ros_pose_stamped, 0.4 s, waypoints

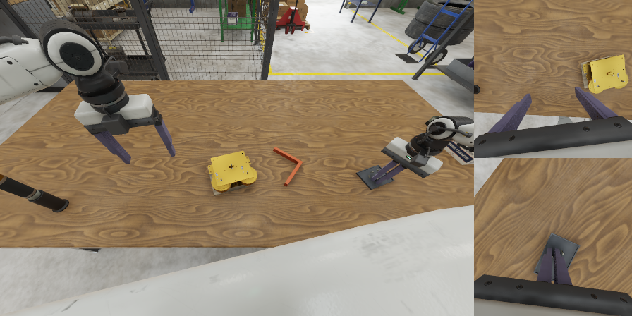R 324 -606 16, -2 4 -100, 92 40 0, 6. L 459 166 209, 0 0 -100, 0 -100 0, 110. Base. Head -12 54. Camera 142 -15 567, 58 -12 -81, -21 -98 0
right_pose: {position: {x: 0.3243, y: -0.6062, z: 0.0157}, orientation: {x: -0.549, y: -0.835, z: -0.010, w: 0.018}}
right_gripper: {position: 0.0058}
left_pose: {position: {x: 0.4592, y: 0.1664, z: 0.2090}, orientation: {x: 1.000, y: -0.001, z: 0.000, w: 0.002}}
left_gripper: {position: 0.1103}
base: {forward: 0.0000, left: 0.0000, turn_left: 0.000}
head: {pan: -0.208, tilt: 0.941}

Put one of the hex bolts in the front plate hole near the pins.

right_pose: {position: {x: 0.3597, y: -0.4780, z: 0.0859}, orientation: {x: -0.584, y: -0.796, z: -0.130, w: 0.094}}
right_gripper: {position: 0.0000}
